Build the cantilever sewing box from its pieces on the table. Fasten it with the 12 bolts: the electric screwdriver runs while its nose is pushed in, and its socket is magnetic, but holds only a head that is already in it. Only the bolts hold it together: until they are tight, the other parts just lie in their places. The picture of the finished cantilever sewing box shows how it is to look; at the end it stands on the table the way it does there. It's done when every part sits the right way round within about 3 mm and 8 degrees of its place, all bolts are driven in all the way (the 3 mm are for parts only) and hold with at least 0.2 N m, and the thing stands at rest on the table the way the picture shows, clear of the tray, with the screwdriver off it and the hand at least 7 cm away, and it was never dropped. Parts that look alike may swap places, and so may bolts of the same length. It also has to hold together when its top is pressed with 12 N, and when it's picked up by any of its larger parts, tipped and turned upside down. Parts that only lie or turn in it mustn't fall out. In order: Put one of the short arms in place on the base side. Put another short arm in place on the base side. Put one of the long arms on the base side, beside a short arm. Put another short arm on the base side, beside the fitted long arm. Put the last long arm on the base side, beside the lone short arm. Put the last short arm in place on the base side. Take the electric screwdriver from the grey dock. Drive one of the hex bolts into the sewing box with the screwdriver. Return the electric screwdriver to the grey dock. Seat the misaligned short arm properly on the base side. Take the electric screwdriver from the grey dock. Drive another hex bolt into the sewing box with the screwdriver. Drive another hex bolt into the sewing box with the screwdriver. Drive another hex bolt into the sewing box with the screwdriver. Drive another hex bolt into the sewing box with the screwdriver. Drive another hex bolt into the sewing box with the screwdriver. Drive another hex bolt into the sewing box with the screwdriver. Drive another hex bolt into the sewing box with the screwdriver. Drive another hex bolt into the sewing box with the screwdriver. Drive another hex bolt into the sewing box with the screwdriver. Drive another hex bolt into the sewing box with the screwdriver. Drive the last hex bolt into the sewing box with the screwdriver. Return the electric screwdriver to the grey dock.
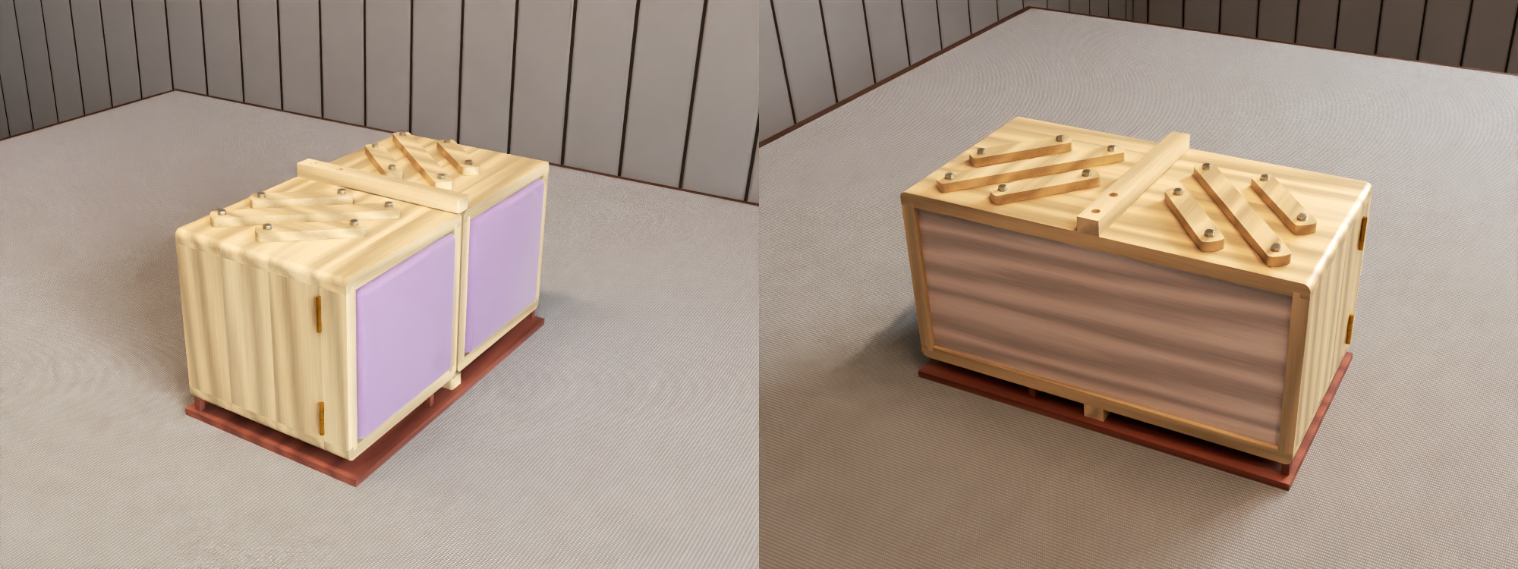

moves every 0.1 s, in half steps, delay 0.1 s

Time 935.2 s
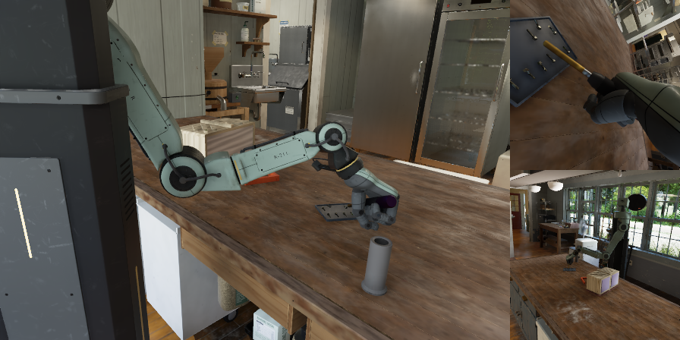C519 R575602431502592461598506521000t544575623i527548579m507548579r487543572e463564430

hold
hold
Ri502508491m499507491
hold
hold
Rm500507491
hold
hold
Rr499509494
hold
hold
hold
Ri501508491
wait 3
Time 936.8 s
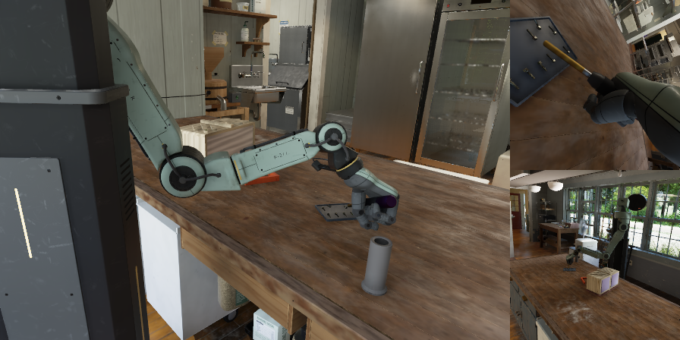C519 R575602431502592461598506521000t544575623i527548579m507548579r487544572e463564429

hold
hold
hold
hold
Rm501507491
Ri501508490
hold
Rm500507491
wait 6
R497500501
R494502501
R490506505500502500500
R487508506501506498500
R489506507
